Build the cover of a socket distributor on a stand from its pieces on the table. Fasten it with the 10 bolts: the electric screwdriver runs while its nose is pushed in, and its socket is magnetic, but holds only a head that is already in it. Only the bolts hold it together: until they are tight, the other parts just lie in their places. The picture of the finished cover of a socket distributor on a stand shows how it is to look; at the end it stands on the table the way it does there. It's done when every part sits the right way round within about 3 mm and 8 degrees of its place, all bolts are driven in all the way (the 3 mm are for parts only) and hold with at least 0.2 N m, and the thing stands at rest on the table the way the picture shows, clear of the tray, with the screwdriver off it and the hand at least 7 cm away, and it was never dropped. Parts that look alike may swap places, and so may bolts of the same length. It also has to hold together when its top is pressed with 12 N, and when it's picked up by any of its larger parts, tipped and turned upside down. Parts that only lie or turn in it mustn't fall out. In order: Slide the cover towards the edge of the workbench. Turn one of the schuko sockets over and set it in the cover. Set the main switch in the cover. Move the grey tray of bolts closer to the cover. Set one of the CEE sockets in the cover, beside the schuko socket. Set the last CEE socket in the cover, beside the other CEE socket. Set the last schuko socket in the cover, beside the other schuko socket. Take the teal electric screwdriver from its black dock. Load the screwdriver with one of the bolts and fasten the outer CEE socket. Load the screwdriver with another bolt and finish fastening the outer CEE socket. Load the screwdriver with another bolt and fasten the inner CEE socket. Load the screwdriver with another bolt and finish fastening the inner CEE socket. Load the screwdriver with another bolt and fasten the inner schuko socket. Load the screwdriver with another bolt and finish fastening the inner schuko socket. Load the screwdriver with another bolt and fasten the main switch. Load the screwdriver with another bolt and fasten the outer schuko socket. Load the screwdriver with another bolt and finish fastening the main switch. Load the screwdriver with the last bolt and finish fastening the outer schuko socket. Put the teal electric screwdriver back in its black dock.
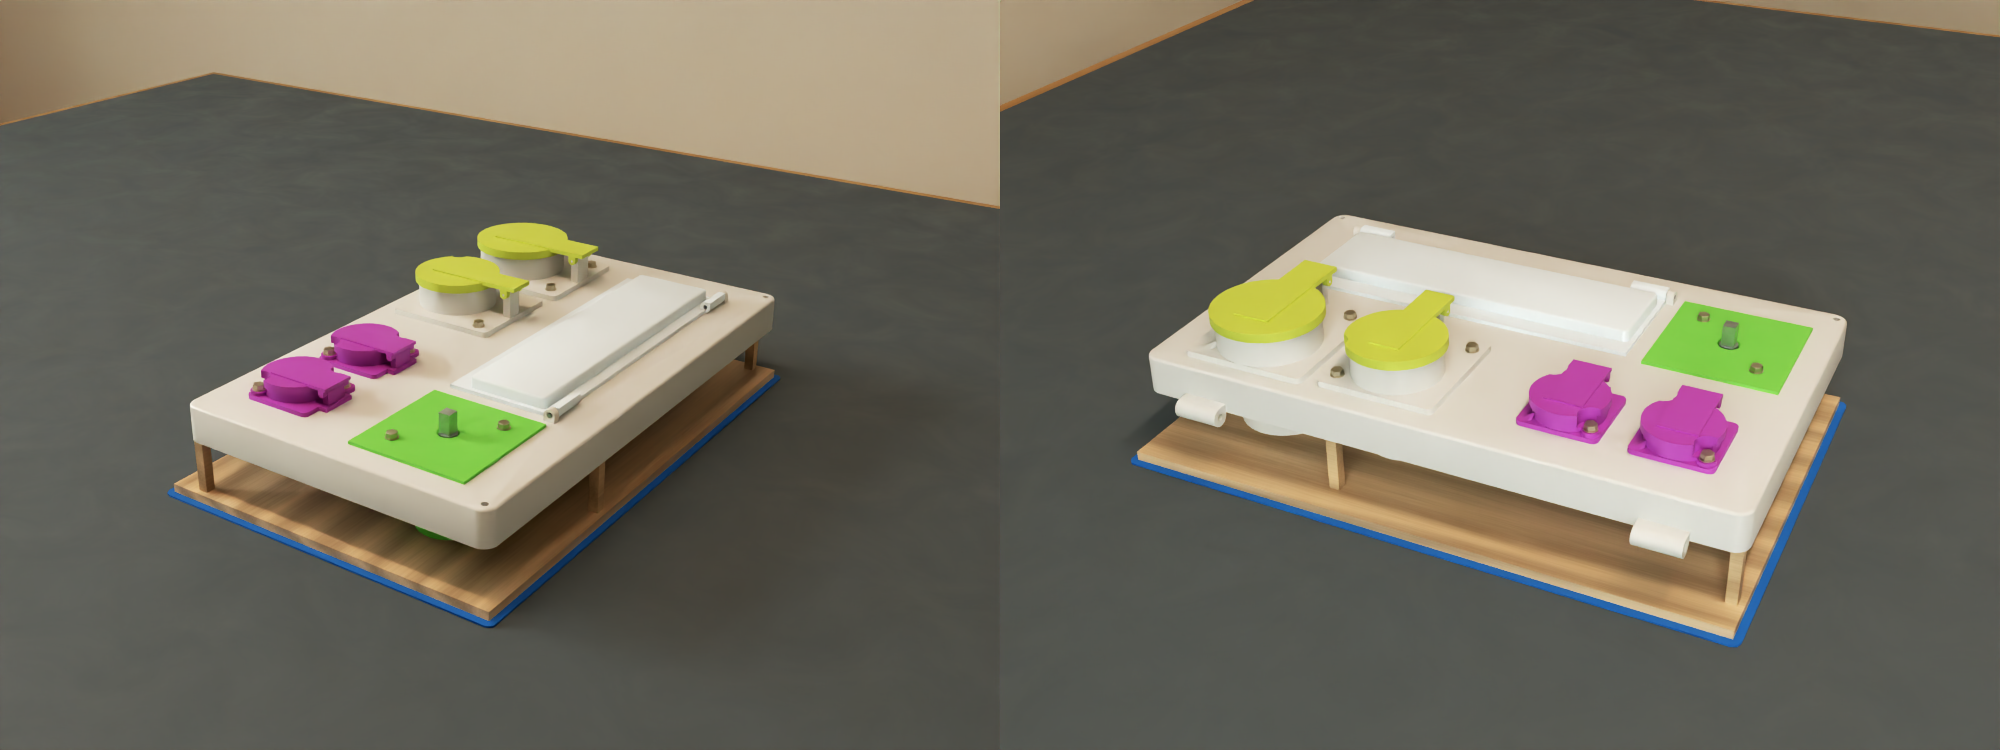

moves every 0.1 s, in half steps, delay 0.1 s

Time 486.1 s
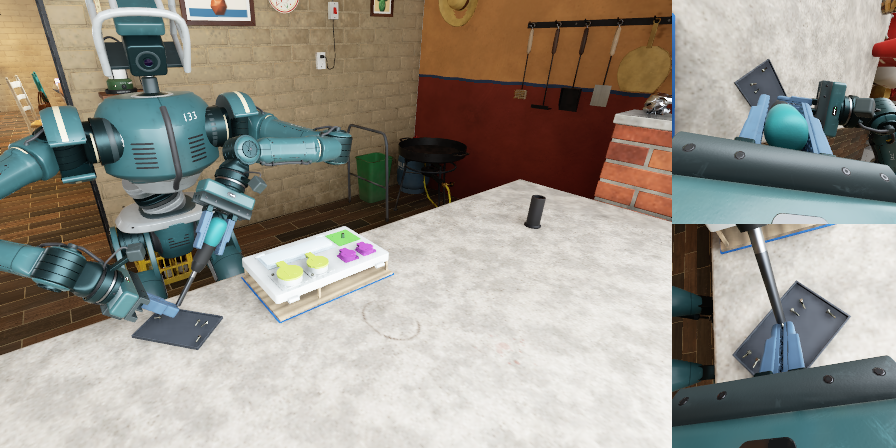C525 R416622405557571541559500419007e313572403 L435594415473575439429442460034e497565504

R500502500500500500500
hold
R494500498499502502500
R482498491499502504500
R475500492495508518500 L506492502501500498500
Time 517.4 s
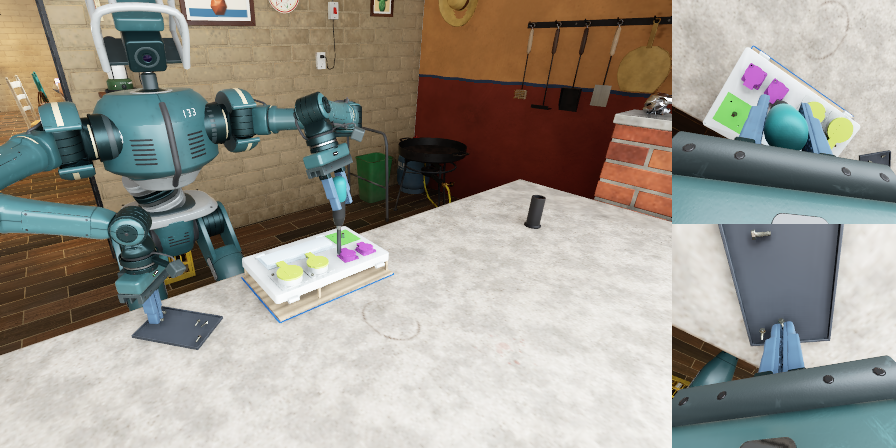C525 R403631410500600500490500401002e331559398 L502585449528594480442500418034e506552530

L501508498
hold
L500508500
hold
hold
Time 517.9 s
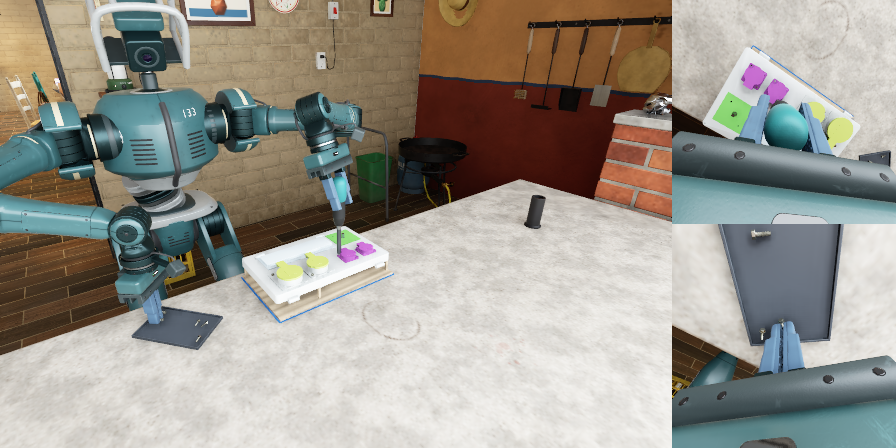C525 R403631410500600500490500401002e331559398 L502585449528594480442500418034e506553530

hold
hold
L500510500
hold
hold
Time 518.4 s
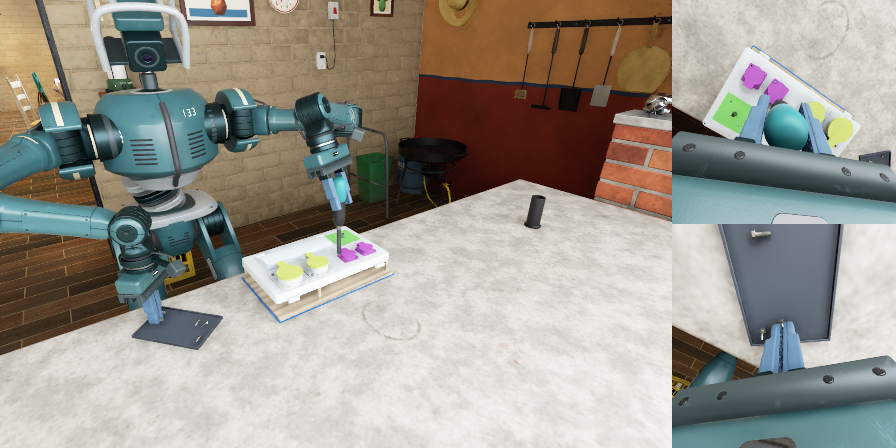C525 R403631410500600500490500401002e331559398 L502585449528594480442500418034e506553530

hold
hold
hold
hold
hold
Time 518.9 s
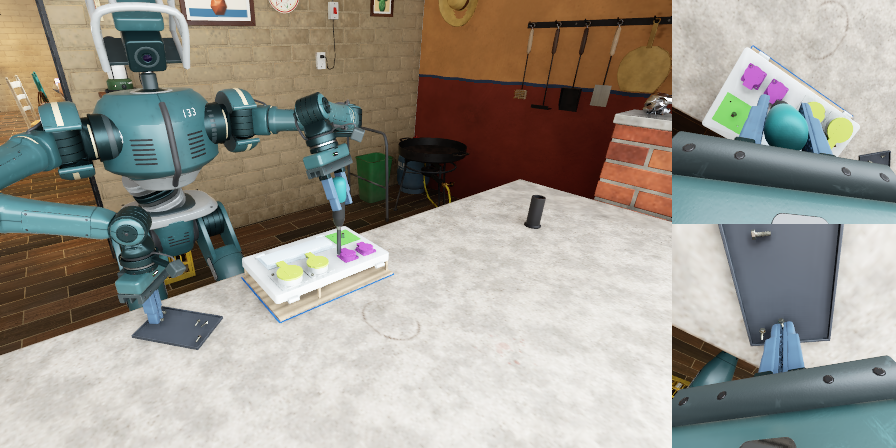C525 R403631410500600500490500401002e331559398 L502585449528594480442499418034e506553530

hold
hold
hold
L500510500
hold
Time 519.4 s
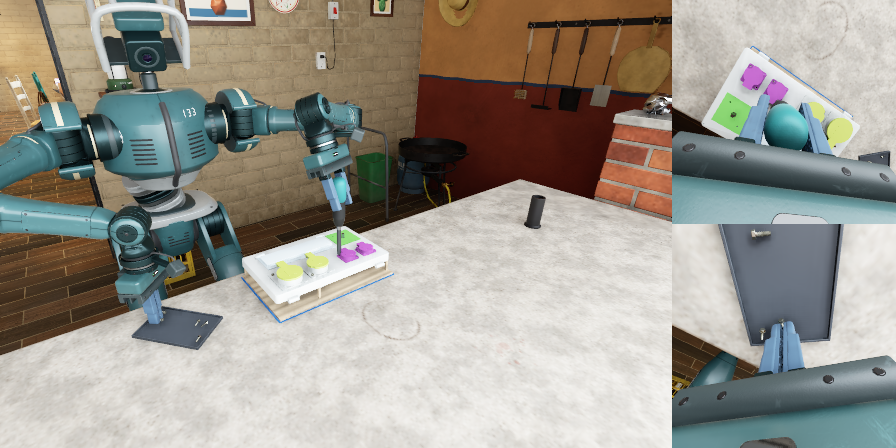C525 R403631410500600500490500401002e331559398 L502585449528594480442499418034e506553530

hold
hold
hold
hold
L500510500
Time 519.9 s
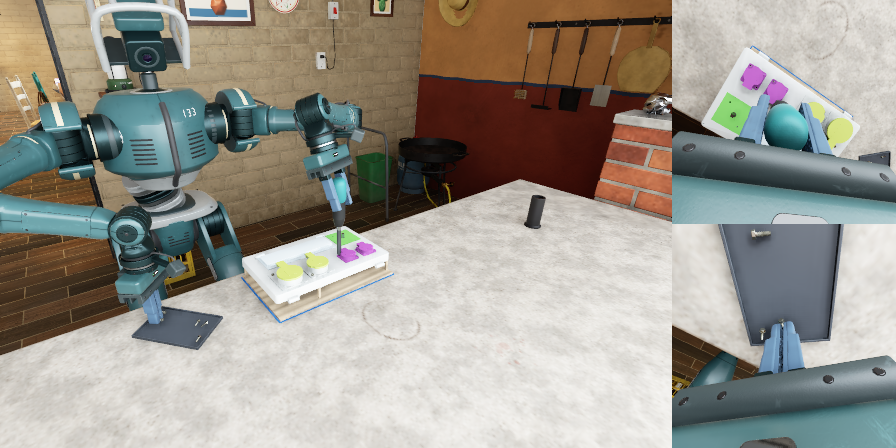C525 R403631410500600500490500401002e331559398 L502585449528594480442500418034e506553530

hold
hold
hold
hold
L500510500
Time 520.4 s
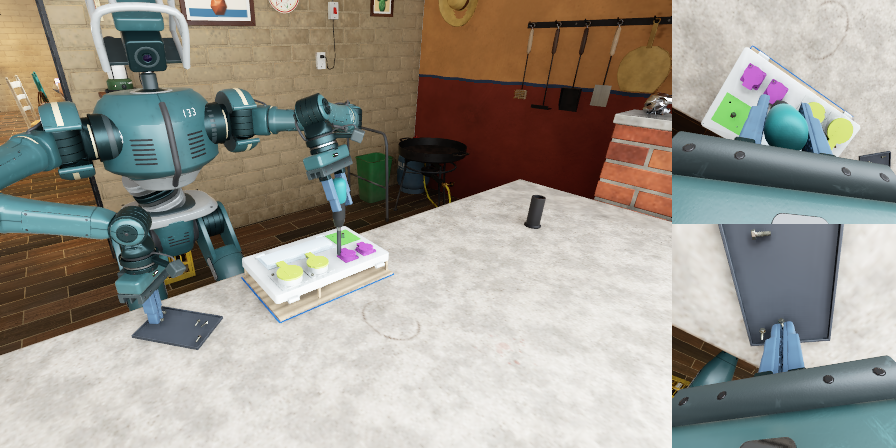C525 R403631410500600500490500401002e331559398 L502585449528594480442500418034e506553530

hold
hold
hold
hold
hold
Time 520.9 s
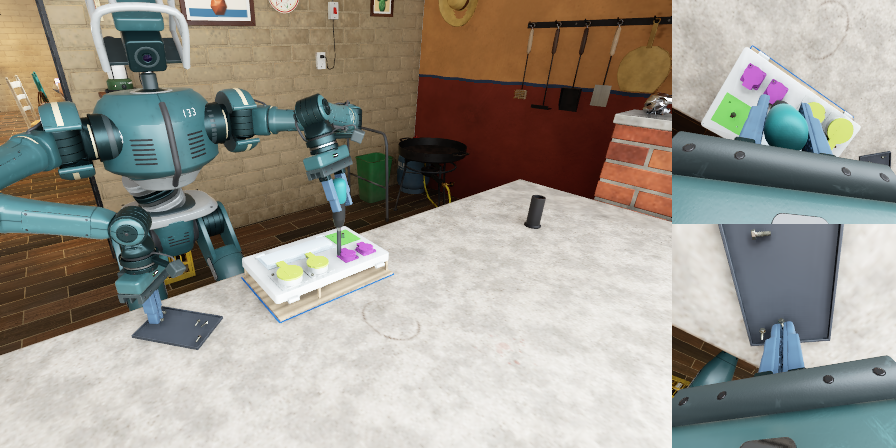C525 R403631410500600500490500401002e331559398 L502586449528594480442500418034e506553530

L499510502
hold
hold
hold
hold
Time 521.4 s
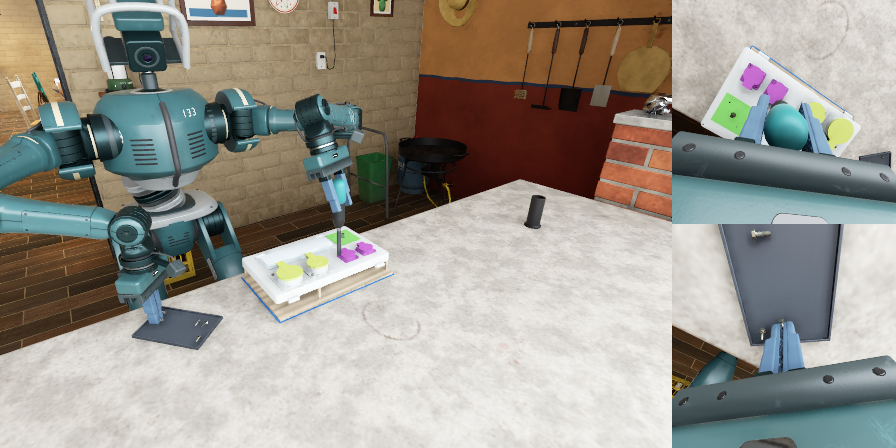C525 R403631410500600500490500401002e331559398 L502586449528594480442500418034e506553530

hold
L500510500
hold
hold
hold
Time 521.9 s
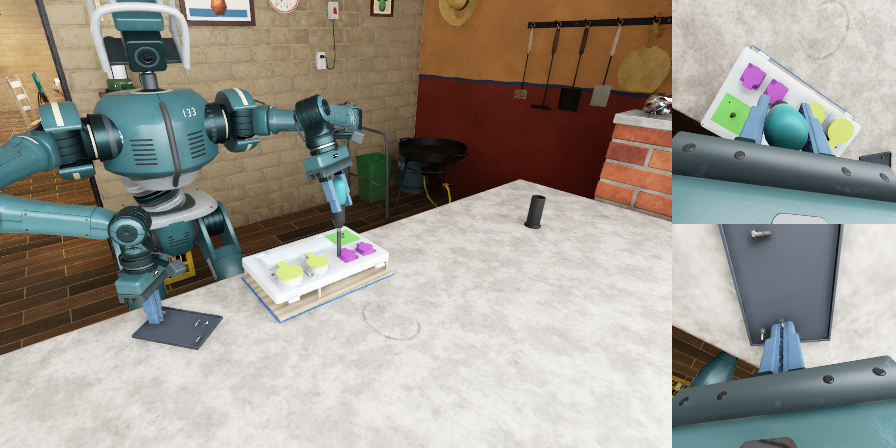C525 R403631410500600500490500401002e331559398 L502586449528594480442500418034e506554530

hold
hold
L500510500
hold
hold
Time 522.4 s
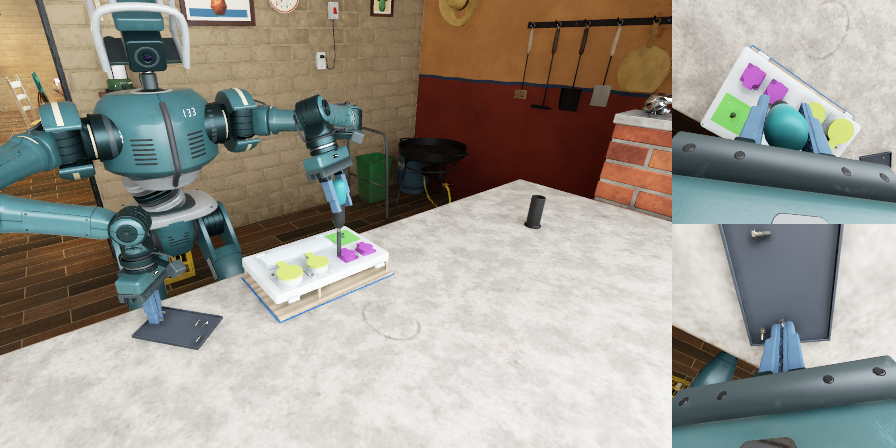C525 R403631410500600500490500401002e331559398 L502586449528594480443500418034e506554530

hold
hold
hold
hold
hold
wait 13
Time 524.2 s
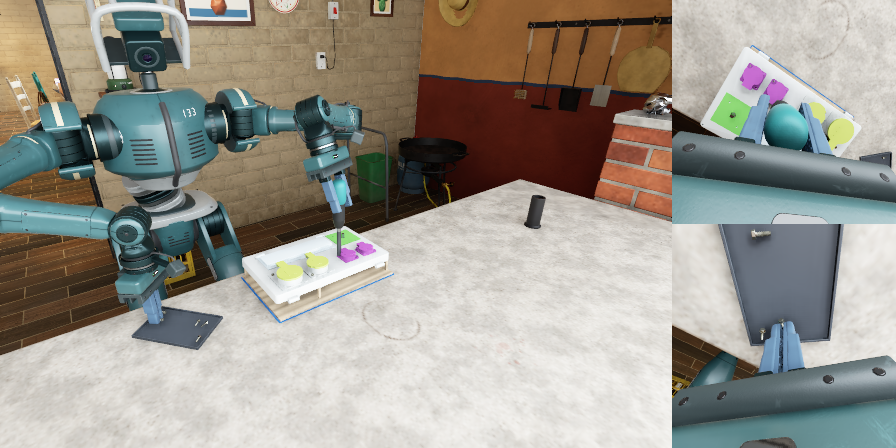C525 R403631410500600500490500401002e331559398 L502586449528594480442500418034e506554530

hold
hold
hold
hold
hold
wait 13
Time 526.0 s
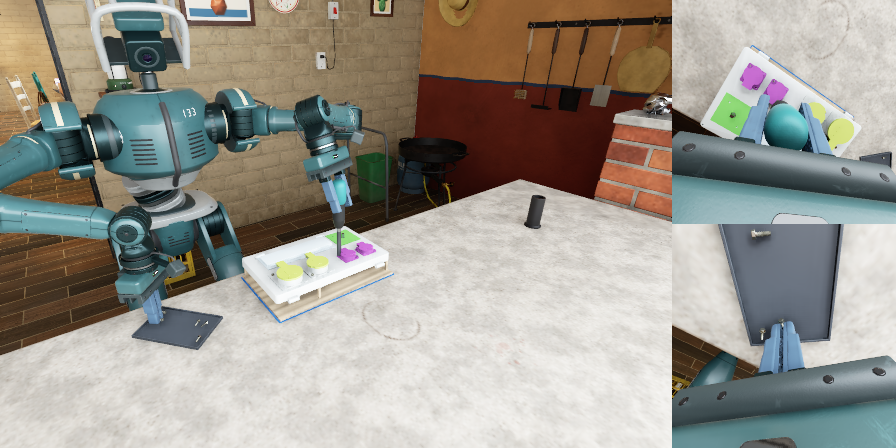C525 R403631410500600500490500401002e331559398 L502586449528594480442500418034e506554530

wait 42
R502490501501498498500 L502498501
R503478499500494494500 L502484501
R511480494504480478500 L496464499
R521488489511464459500 L487438495499500504500
R527494487517454446500 L462442481493500506500
